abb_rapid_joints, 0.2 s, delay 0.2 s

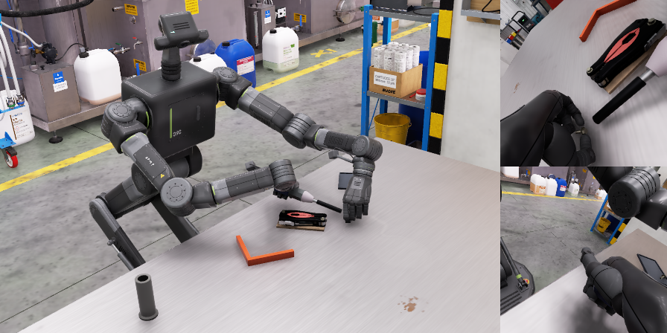R joints 68 6 -57 70 96 -92 -53, 435 69 11, -30 0 -95, -41 90 13, 0, tips 55 100 78, 21 41 78, 5 39 78, -11 38 77, -29 51 80. L joints 73 13 -31 42 66 -81 -61, 676 145 -3, 0 0 -100, -33 94 0, 6, tips 17 -32 107, 18 -62 108, 6 -44 74, -10 -40 66, -21 -39 60. Torso joints 180. Base. Camera 1614 -1186 973, -64 63 -44, 72 70 -5
T_ROB_R: MoveAbsJ [68.3,5.7,-57.1,69.7,95.9,-92.4,-53.5], vmax, fine, tool0;
T_ROB_R: g_MoveTo 0.0;
T_ROB_R: Set_thumb [54.5,99.7,77.9];
T_ROB_R: Set_index [21.4,40.9,78.0];
T_ROB_R: Set_middle [5.2,38.8,78.1];
T_ROB_R: Set_ring [-10.8,37.5,77.2];
T_ROB_R: Set_little [-29.3,50.6,79.7];
T_ROB_L: MoveAbsJ [73.3,13.2,-31.1,42.0,66.2,-80.5,-61.1], vmax, fine, tool0;
T_ROB_L: g_MoveTo 6.4;
T_ROB_L: Set_thumb [17.3,-31.6,106.7];
T_ROB_L: Set_index [17.8,-62.2,107.9];
T_ROB_L: Set_middle [6.2,-43.8,74.1];
T_ROB_L: Set_ring [-10.0,-40.1,65.9];
T_ROB_L: Set_little [-20.9,-39.1,59.7];
Set_torso [179.5];
Set_base [0.0,0.0,0.0];

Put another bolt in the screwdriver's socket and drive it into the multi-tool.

T_ROB_R: MoveAbsJ [68.3,5.9,-57.1,70.2,95.7,-92.1,-53.4], vmax, fine, tool0;
T_ROB_R: Set_thumb [55.1,99.9,77.8];
T_ROB_R: Set_index [21.5,42.1,75.6];
T_ROB_R: Set_middle [5.2,40.5,74.2];
T_ROB_R: Set_ring [-10.9,38.0,72.9];
T_ROB_R: Set_little [-29.3,50.3,79.1];
T_ROB_L: MoveAbsJ [73.5,13.5,-31.0,43.0,66.2,-81.3,-60.3], vmax, fine, tool0;
T_ROB_L: g_MoveTo 6.3;
T_ROB_L: Set_thumb [17.0,-30.8,106.7];
T_ROB_L: Set_index [17.6,-62.6,107.8];
T_ROB_L: Set_middle [6.2,-44.0,74.3];
T_ROB_L: Set_ring [-10.0,-40.0,65.9];
T_ROB_L: Set_little [-20.7,-39.2,59.8];
